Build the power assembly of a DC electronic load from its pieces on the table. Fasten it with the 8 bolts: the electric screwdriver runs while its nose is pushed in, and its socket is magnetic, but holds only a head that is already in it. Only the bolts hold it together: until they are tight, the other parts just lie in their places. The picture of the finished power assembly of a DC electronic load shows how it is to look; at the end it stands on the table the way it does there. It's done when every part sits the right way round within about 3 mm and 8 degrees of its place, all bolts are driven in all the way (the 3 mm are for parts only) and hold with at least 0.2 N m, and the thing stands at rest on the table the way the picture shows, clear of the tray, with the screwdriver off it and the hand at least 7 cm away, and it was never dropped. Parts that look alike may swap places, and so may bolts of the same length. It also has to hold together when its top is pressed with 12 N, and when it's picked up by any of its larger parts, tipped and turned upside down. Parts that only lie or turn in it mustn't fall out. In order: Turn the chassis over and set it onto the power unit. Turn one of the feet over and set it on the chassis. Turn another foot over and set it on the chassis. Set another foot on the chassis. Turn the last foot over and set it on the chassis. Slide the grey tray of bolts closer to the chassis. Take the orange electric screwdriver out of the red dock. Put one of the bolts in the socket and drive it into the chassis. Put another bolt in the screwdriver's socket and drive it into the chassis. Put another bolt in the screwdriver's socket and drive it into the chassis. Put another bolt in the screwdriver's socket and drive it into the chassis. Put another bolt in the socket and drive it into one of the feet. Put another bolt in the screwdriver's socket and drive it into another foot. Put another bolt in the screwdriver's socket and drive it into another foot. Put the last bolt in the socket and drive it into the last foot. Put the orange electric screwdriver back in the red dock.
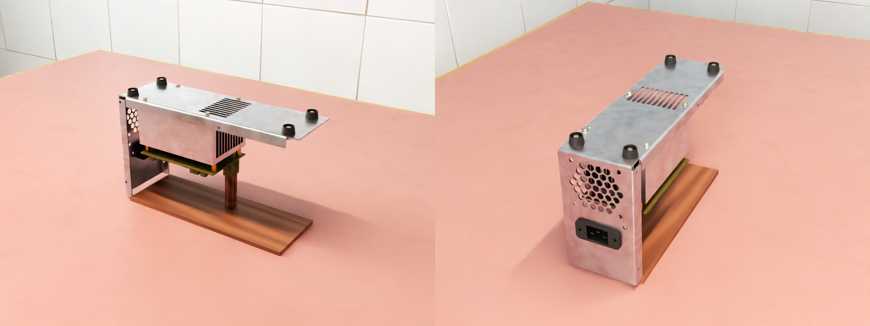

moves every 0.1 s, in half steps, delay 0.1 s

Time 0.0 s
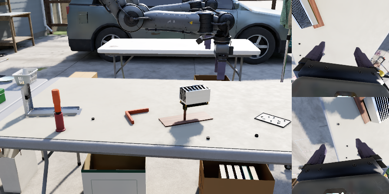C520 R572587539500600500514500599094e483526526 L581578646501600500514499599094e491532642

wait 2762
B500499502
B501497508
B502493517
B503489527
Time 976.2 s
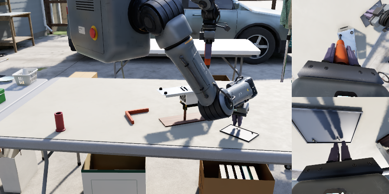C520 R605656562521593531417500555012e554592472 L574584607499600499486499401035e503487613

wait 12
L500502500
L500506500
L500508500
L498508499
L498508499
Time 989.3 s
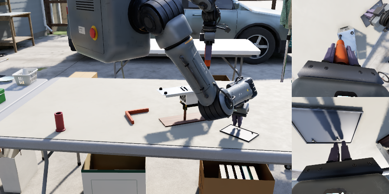C520 R605656563521593531417500555012e554592472 L574585607499600499486499401035e503488613

R500512500 L500478500
R499508502 L500460500
R501504502 L500466500
R502504501 L500484500
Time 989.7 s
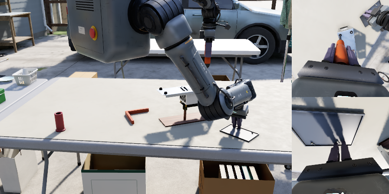C520 R605658562520593531417500555012e554592472 L574580607499600499486499401035e502485613

hold
R500504500500500500488
hold
hold
hold
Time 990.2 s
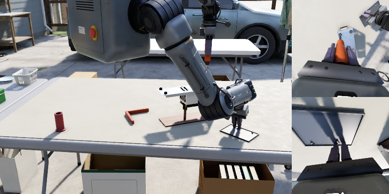C520 R605658563520593531416500555012e554592472 L574579607499600499486499401035e502484613

hold
hold
hold
hold
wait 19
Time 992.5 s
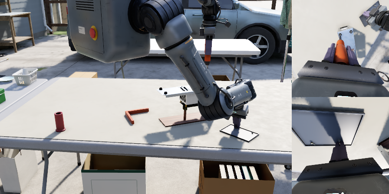C520 R605658563520593531416500555002e554592472 L574579607499600499486499401035e502484613

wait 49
R500500500
R500494500
R502482501500498500500
R503472503499494502500
R502468507495486503500
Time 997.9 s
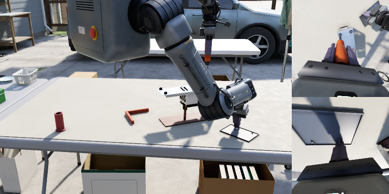C520 R605657562520593532416500554002e554592472 L574579607499600499486499401035e502484613

R501470511493476504500
R502476515490468506500
R506484516488462505500
R508490517486458505500
